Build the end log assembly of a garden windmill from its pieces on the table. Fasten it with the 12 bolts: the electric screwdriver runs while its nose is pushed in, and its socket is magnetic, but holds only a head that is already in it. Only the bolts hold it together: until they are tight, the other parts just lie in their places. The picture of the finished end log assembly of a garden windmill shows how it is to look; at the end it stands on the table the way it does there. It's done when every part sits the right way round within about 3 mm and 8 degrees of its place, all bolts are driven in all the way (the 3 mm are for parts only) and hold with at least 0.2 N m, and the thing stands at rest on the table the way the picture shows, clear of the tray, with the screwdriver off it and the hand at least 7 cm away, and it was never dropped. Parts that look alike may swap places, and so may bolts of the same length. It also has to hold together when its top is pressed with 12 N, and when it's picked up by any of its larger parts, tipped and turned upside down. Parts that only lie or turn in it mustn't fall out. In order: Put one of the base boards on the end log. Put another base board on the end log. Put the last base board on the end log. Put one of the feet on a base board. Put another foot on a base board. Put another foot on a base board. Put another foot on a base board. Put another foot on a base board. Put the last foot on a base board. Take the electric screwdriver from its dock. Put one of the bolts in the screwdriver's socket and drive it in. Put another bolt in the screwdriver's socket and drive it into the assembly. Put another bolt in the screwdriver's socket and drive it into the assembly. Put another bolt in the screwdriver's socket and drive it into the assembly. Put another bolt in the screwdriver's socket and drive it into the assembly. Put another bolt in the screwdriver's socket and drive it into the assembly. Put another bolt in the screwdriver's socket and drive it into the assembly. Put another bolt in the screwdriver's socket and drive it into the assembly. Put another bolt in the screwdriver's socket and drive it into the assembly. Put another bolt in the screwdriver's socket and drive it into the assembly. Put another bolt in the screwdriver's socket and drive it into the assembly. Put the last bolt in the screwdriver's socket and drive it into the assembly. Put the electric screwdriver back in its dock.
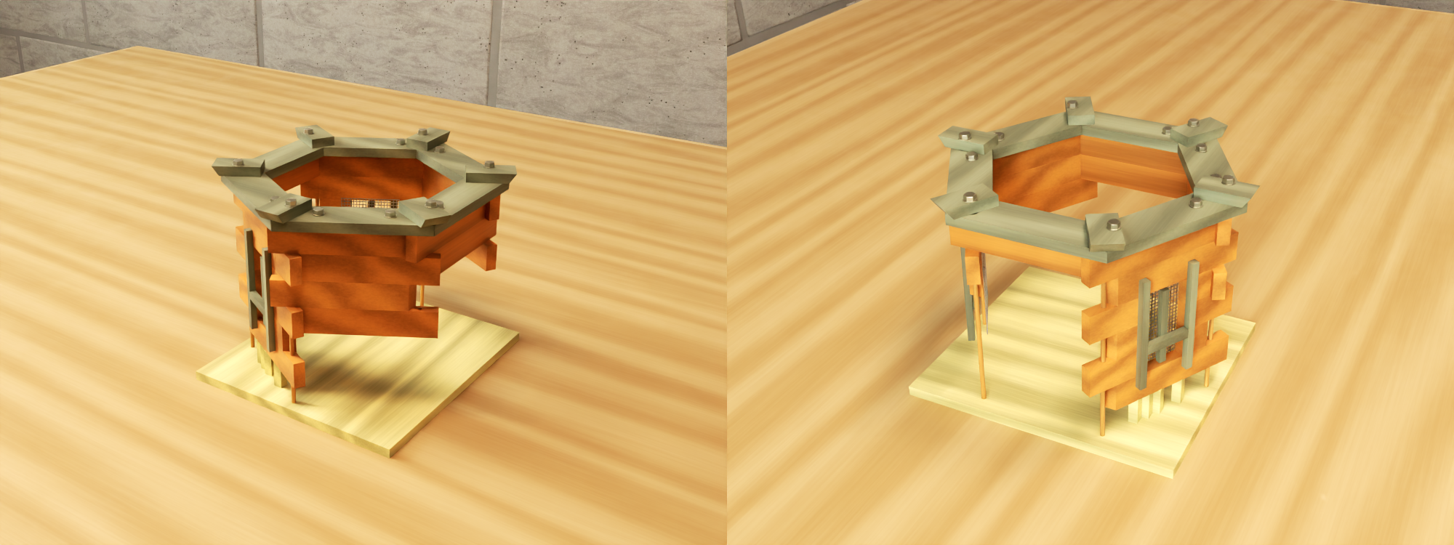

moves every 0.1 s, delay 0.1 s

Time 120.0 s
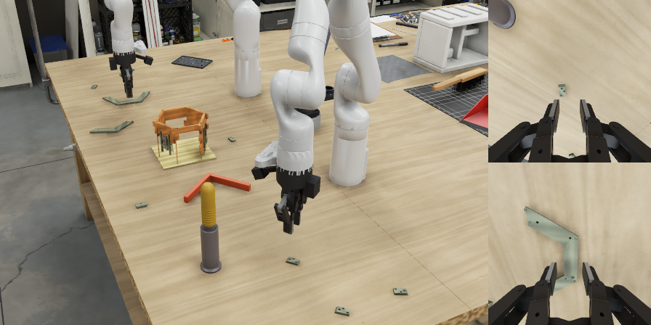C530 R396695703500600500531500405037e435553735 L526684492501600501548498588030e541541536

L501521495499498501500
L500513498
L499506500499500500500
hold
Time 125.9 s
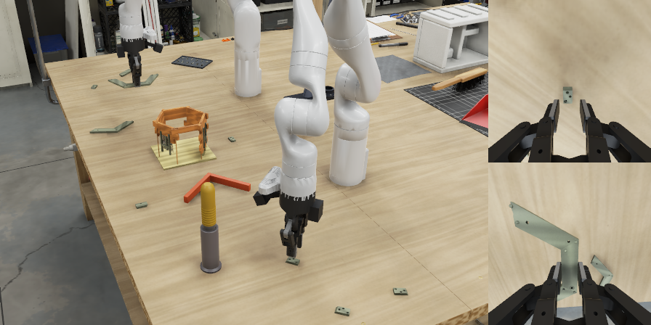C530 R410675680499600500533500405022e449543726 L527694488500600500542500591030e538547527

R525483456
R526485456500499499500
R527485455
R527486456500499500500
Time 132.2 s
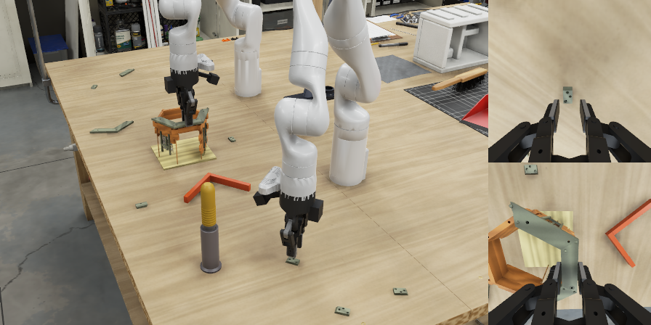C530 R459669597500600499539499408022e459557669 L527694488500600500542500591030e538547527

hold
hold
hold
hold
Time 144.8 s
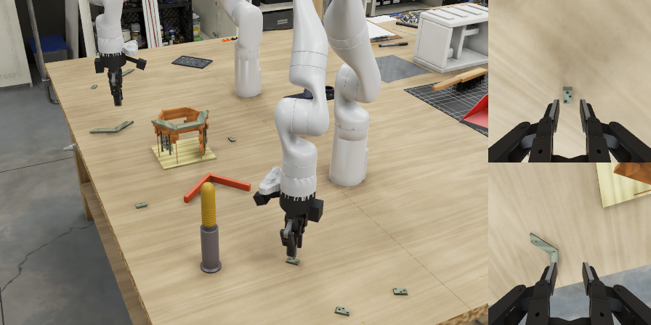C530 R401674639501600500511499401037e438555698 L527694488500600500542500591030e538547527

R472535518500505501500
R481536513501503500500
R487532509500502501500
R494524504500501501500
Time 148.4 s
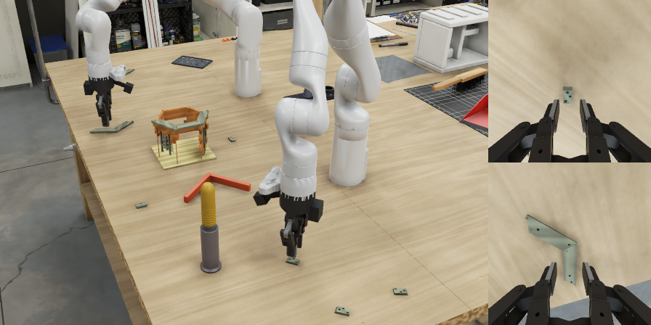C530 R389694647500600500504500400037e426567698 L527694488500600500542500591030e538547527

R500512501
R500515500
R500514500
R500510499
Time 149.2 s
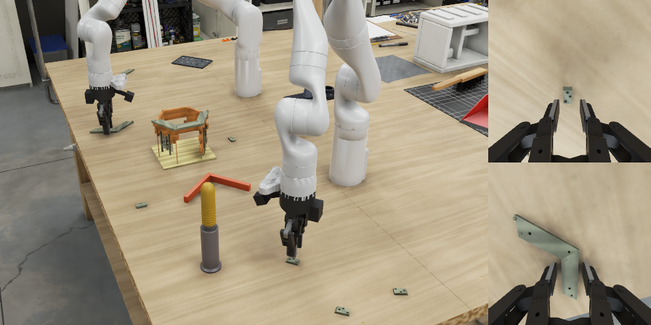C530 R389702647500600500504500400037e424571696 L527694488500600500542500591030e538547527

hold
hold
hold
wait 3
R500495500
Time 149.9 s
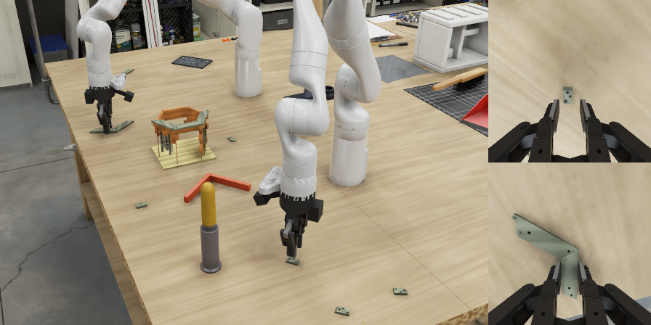C530 R389702647500600500504500400022e424571696 L527694488500600500542500591030e538547527

R500488499
R499478495500504500500
R497472489500509500500
R496467482500516500500
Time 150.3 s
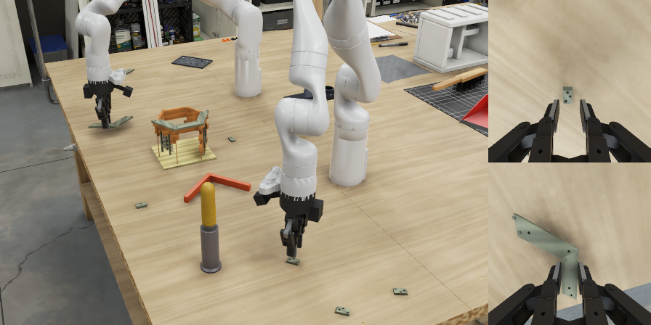C530 R388695646500600500500500400022e425569697 L527694488500600500542500591030e538547527

R494466479500522500500
R494468478500527499500
R495469477500529499500
R498470477500529500500e515496479
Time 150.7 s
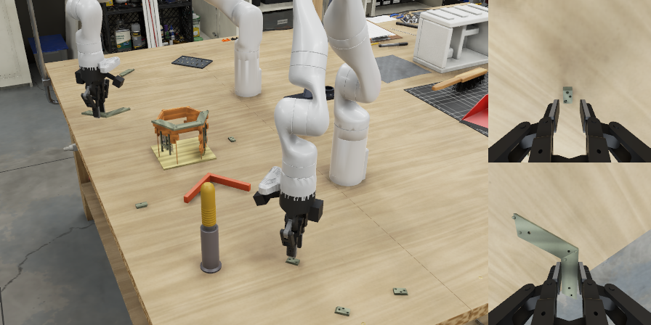C530 R386681637500600500467500406022e430565692 L527694488500600500542500591030e538547527

R500471478500528500500
R501472478500527500500
R502475479500527500500
R505476478500527500500e513500481
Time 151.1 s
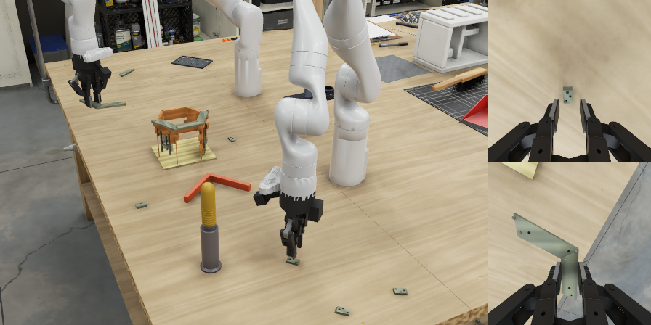C530 R385670629500600499435500424022e436564684 L527694488500600500542500591030e538547527

R508475477500528500500e520499475
R513474476500529499500e527498471
R519475477500529499500e532496470
R524478480500530500500e536493474
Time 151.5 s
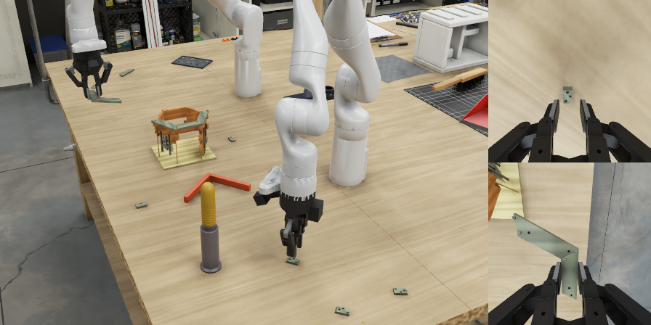C530 R390658618501600499407500462022e443564674 L527694488500600500542500591030e538547527

R530482486500530500500e540489479
R534488492500530500500e544488482
R536492498500530500500e547487484
R537495501500529500500e547488488
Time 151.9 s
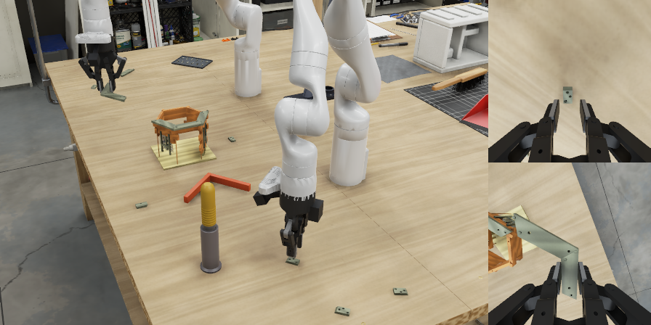C530 R403651613501600498400501506022e460560665 L527694488500600500542500591030e538547527

R535500504501527499500
R533504506501526499500
R532508509501527499500
R533510510500527499500e532488504
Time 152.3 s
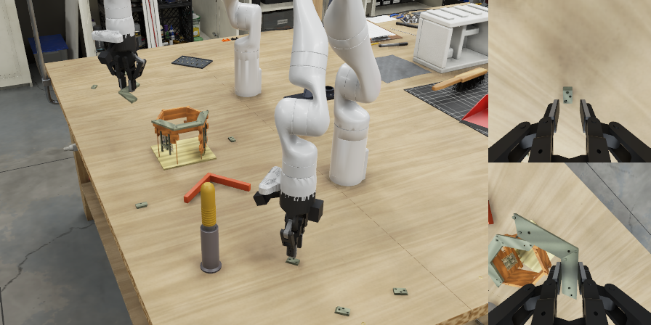C530 R416651615501600498409502541022e477555662 L527694488500600500542500591030e538547527

R532512512500527500500
R532513512501528500500
R532516513501528499500
R531517513501526499500
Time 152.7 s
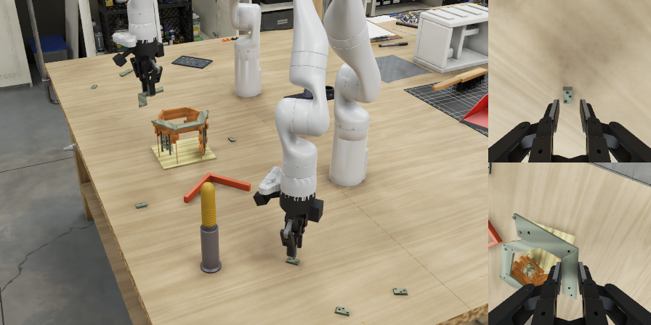C530 R430656619501600497433503574022e489550664 L527694488500600500542500591030e538547527

R528518513500520500500
R524519510500513500500
R515518508500507500500
R507515505
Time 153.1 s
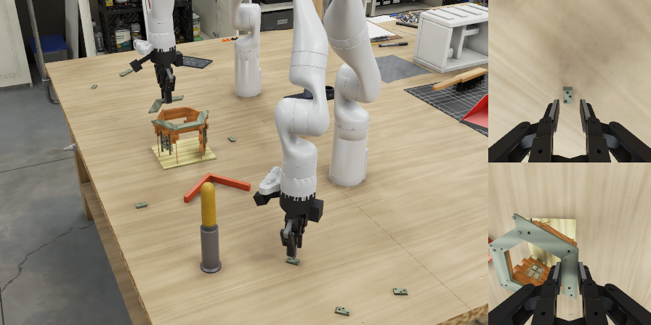C530 R443665625501600497460503591022e498548666 L527694488500600500542500591030e538547527

R502510503
hold
hold
hold
hold
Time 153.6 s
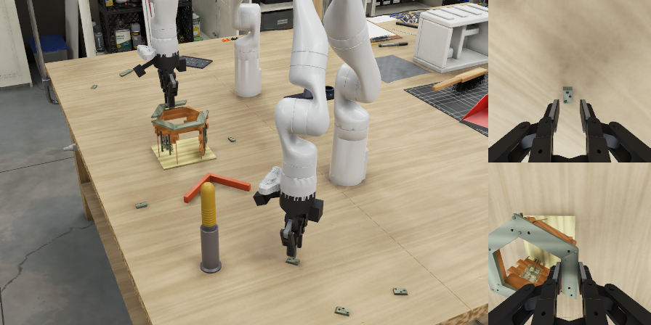C530 R444669626501600497460503592022e499548665 L527694488500600500542500591030e538547527

hold
hold
R500500500500501500500
Re502502497
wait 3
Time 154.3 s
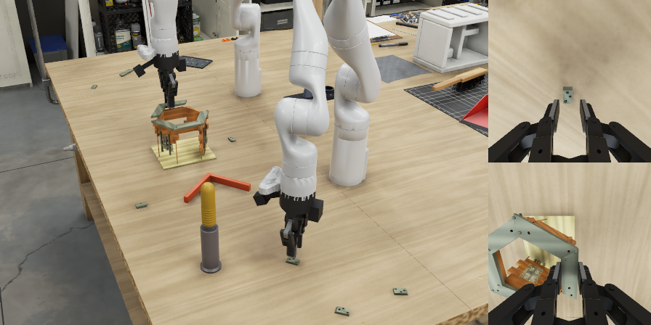C530 R444669626501600497461503592022e499549665 L527694488500600500542500591030e538547527

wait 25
R499501500501499500500
R499502500
R499504501501500501500
R499504500
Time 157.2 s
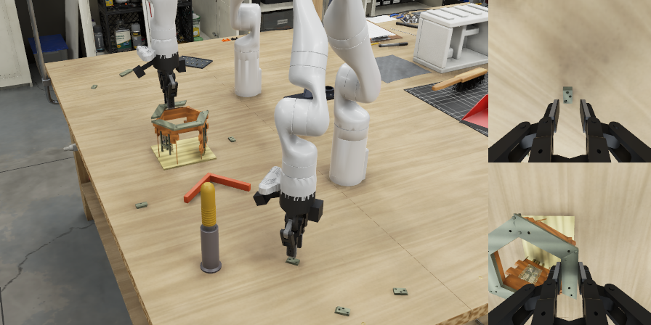C530 R444669626501600498460502592022e499549664 L527694488500600500542500591030e538547527

R500504500
R500503500
hold
hold
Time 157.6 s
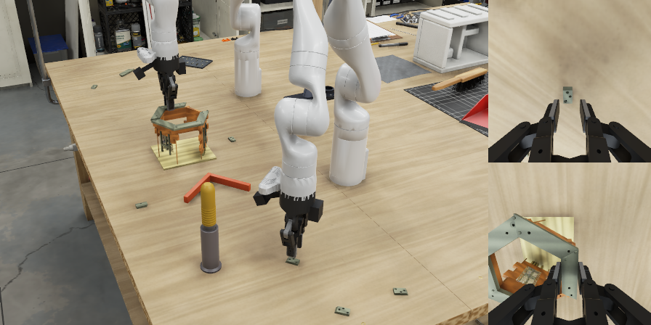C530 R444671626500600498461501592022e499550663 L527694488500600500542500591030e538547527

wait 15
R500500500501499500500
R501500499502499501500
hold
hold
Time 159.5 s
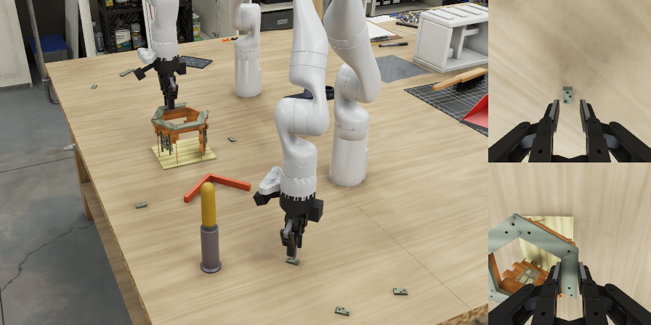C530 R444671626500600500460500592022e500550663 L527694488500600500542500591030e538547527

R499499500
hold
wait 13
R500500501499500500500
hold
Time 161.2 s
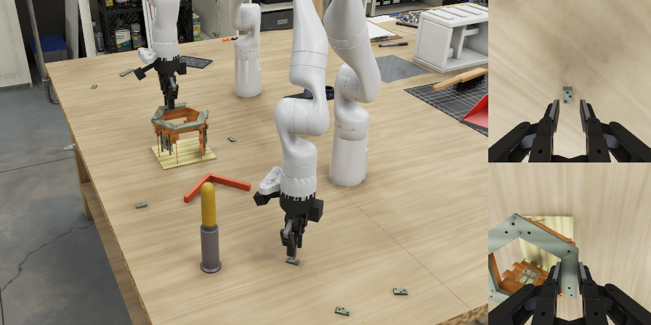C530 R444670625499600500460500592022e500550663 L527694488500600500542500591030e538547527

hold
hold
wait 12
R500501500
R500503500
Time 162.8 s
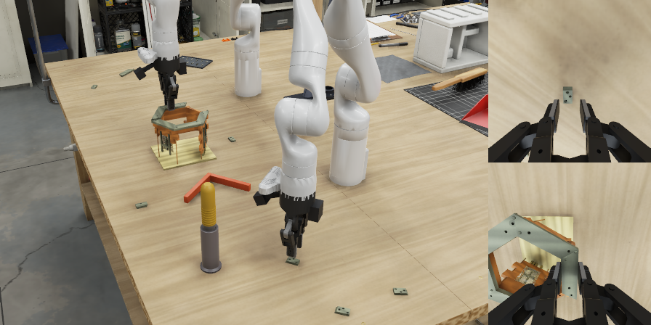C530 R444671626499600499460500592022e500550663 L527694488500600500542500591030e538547527

R500504501
R500503500
hold
hold
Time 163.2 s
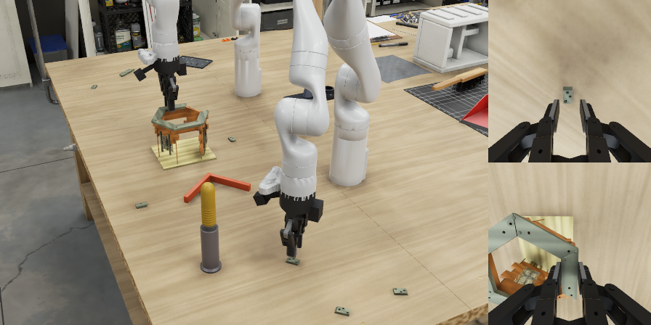C530 R444671626500600499460500592022e500550663 L527694488500600500542500591030e538547527

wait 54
R500501500500500500514
R500501500500500500511
hold
hold
hold
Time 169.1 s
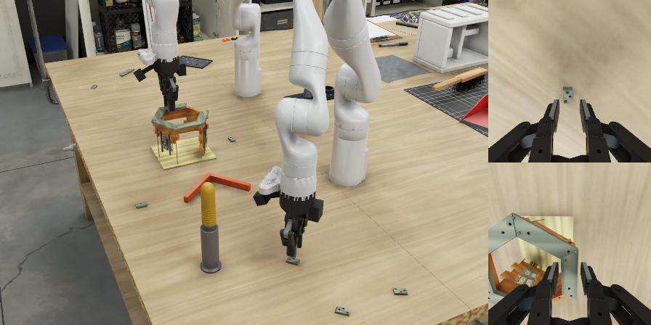C530 R444672626500600499460501592033e499550663 L527694488500600500542500591030e538547527

R500494500
R499487501
R496477507500499501500
R492472517500498500504
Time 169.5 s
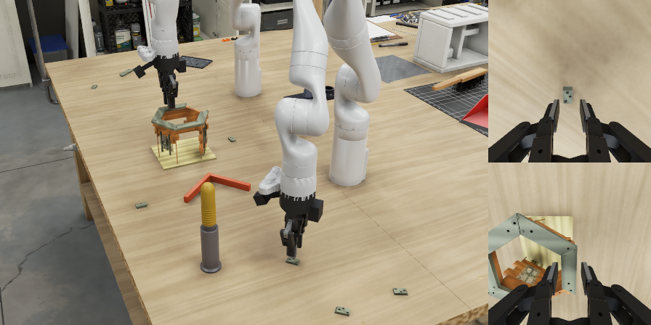C530 R444668626499600499460500591033e500549664 L527694488500600500542500591030e538547527

R487473529500497500500
R483480539500496500500e494484526
R481486546500494500500
R479489549500493500500
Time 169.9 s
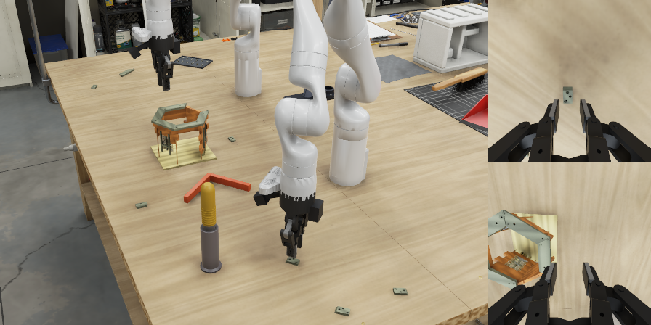C530 R438658640499600499455501589037e499543674 L527694488500600500542500591030e538547527

R479493551501493500500
R480497552501493500500
R479501553501493500500e487493519
R479504552500493500500
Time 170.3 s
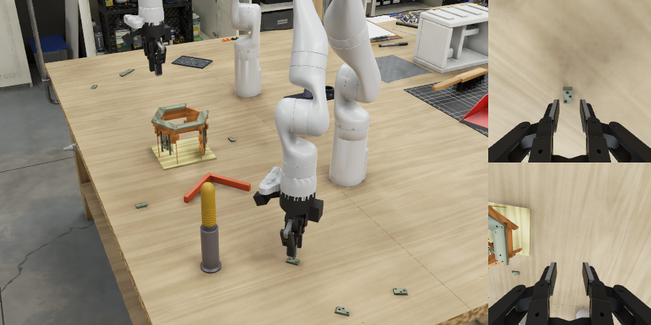C530 R429656662499600499446500584037e493537686 L527694488500600500542500591030e538547527

R478506550500493500500
R478506549500493500500
R478507548501493500500
R477506549501494500500e480502506
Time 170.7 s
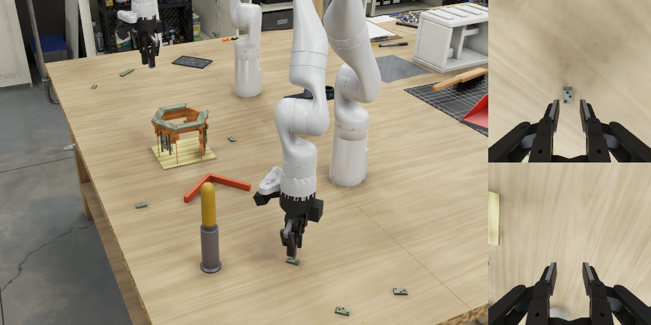C530 R420658683499600499437500577037e486535693 L527694488500600500542500591030e538547527

R477507550500493500500
R477508551500493500500
R479509549500493500500
R479508548500493501500e474506507
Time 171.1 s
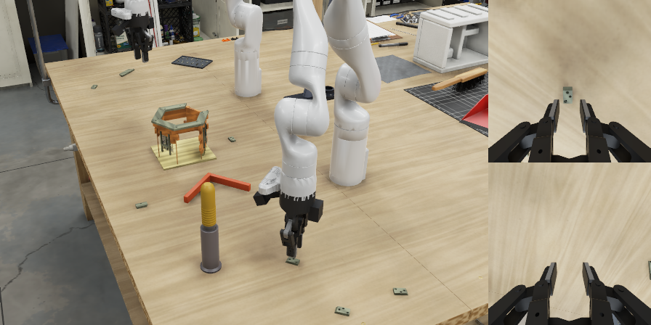C530 R410662704500600499429500570037e476536697 L527694488500600500542500591030e538547527

R480508548501493501500
R479509549501493500500
R479510549500493500500
R479510550500494500500
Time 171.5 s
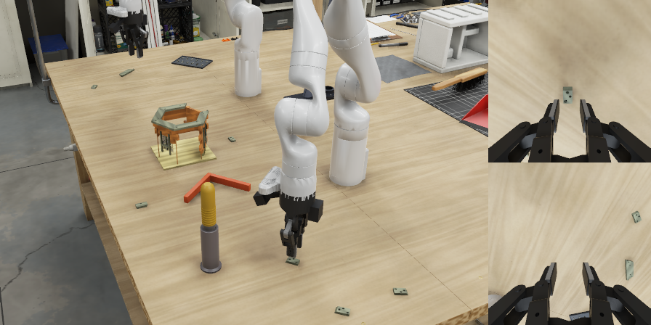C530 R402665725500600500422500562037e464539701 L527694488500600500542500591030e538547527

R481513549500494501500
R482517548500493500500
R482519548500493500500e465517522
R480519547500493501500
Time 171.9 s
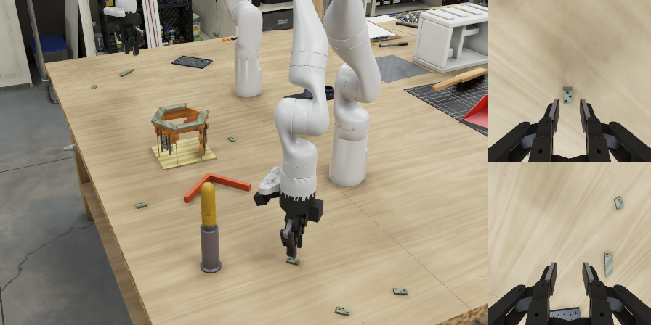C530 R394671746500600500416500554037e449544710 L527694488500600500542500591030e538547527

R480520547500493501500
R480521546500493501500
R481525543500494500500
R482528538500495501500e471526526
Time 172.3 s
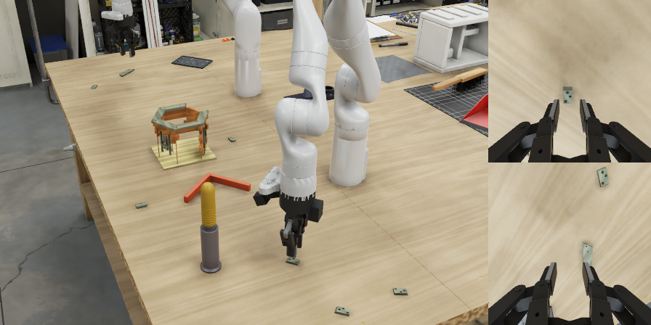C530 R385680766500600500411500545037e435553722 L527694488500600500542500591030e538547527

R488529527500497501500
R494527518
R497520507500499501500
R499513502
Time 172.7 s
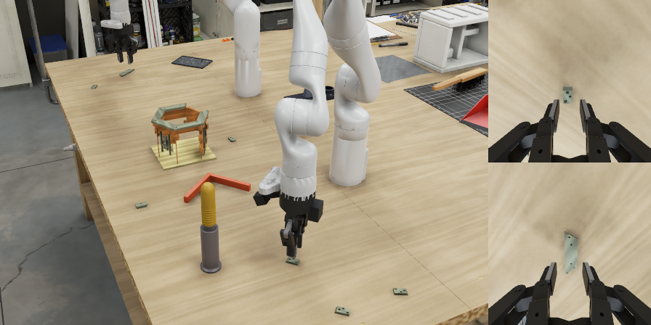C530 R381691776500600500409500542037e425563731 L527694488500600500542500591030e538547527

R499505500
hold
hold
hold
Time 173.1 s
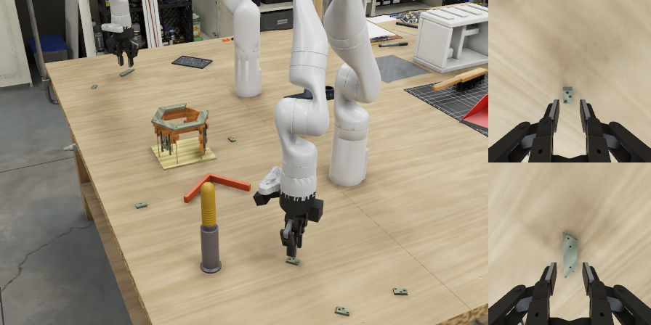C530 R381694777499600500409499541037e423564733 L527694488500600500542500591030e538547527

R500500499
hold
hold
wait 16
R499504500
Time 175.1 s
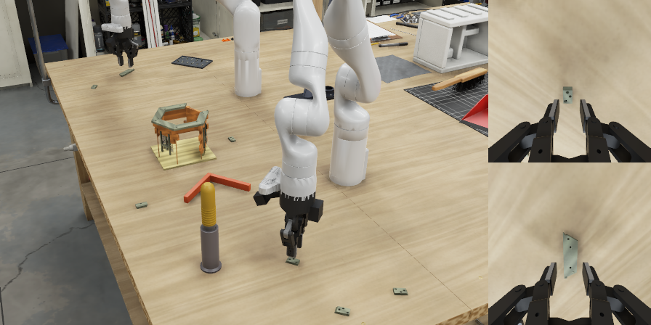C530 R381695776499600500409499541037e424564732 L527694488500600500542500591030e538547527

R498508499
R499513499
R499515500
R500514500
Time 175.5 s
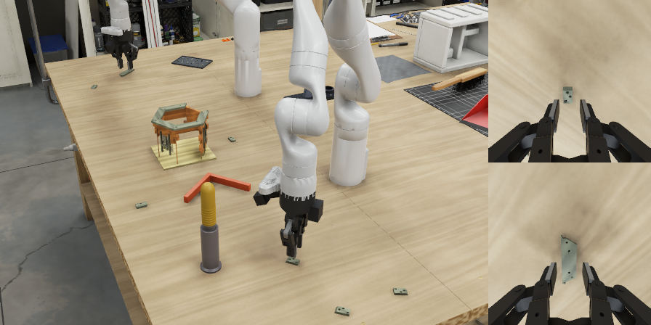C530 R380698776499600500409499541037e422566733 L527694488500600500542500591030e538547527

R500509499
hold
hold
hold
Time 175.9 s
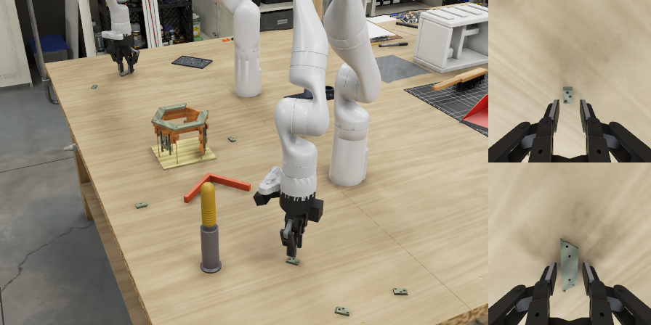C530 R380702776499600500409499541037e420568734 L527694488500600500542500591030e538547527

R500500500500500500462
hold
hold
hold
hold
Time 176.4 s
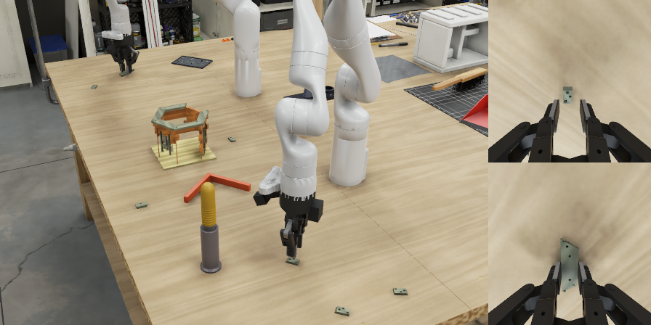C530 R380701776499600500409499541022e420568734 L527694488500600500542500591030e538547527

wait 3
R500499500
R500494500
R500486498
R503475491500498500500
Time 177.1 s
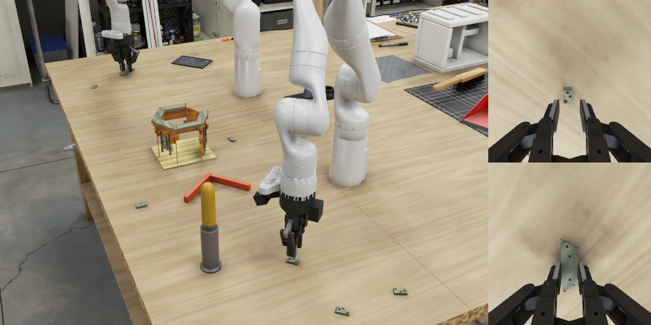C530 R380700776499600500409499541022e421567734 L527694488500600500542500591030e538547527

R509468482500496500500
R515467473501493500500e526472476
R521470466501491499500
R523474460500489499500
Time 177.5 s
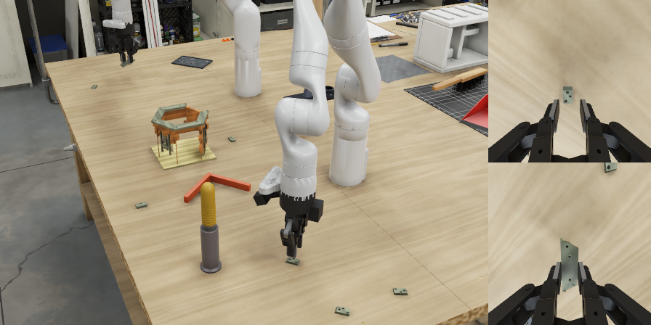C530 R384689769498600500407499536022e429558728 L527694488500600500542500591030e538547527

R523476459500488500500
R524479457500487499500e535476477
R524479455501488499500
R525481454500488499500
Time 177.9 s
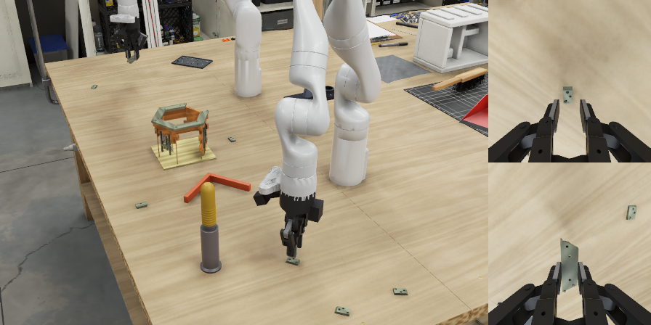C530 R395677749499600500401499517022e444546718 L527694488500600500542500591030e538547527

R525483454500488500500
R526485454500488500500
R525485453501488500500
R524486453501488499500e534489489
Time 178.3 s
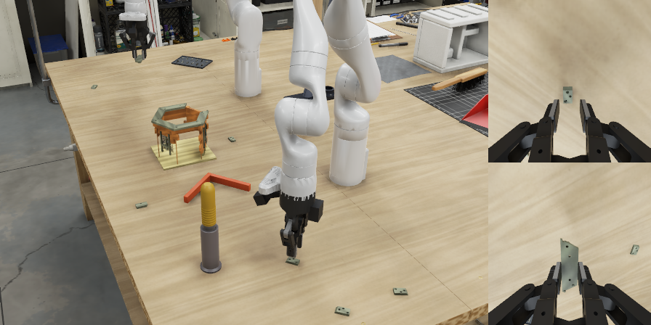C530 R405670730498600500400498499022e461538712 L527694488500600500542500591030e538547527

R524487454500488499500
R524489455500488499500
R525490455500488500500
R526490455500487500500
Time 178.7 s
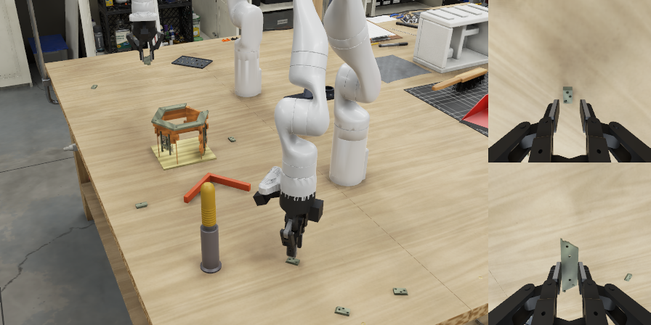C530 R414665712498600501401499484022e475534709 L527694488500600500542500591030e538547527

R526490455500487500500
R525490454500488499500
R524490453500488499500
R524491453500488500500
